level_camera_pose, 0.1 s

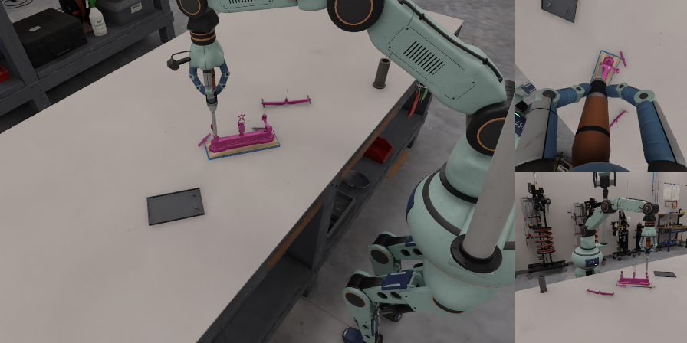R -127 603 864, 2 100 0, -8 0 100, 22, tips 0 -25 145, 15 7 144, -14 6 144. Base. Camera 836, 0 73 69, 100 1 0
R468651466502600500492500600022t500500500i500500500m500500500 B500500500

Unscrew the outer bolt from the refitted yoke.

R469650466502600499535501594007t499530483i481484485m523476478
